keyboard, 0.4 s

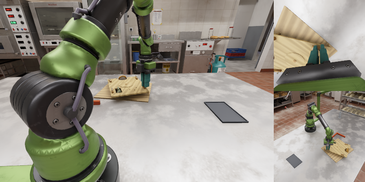R 42 255 625, 0 100 0, 66 0 -75, 11. Camera 314, -1 43 90, 100 1 0

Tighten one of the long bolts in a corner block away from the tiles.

> x3
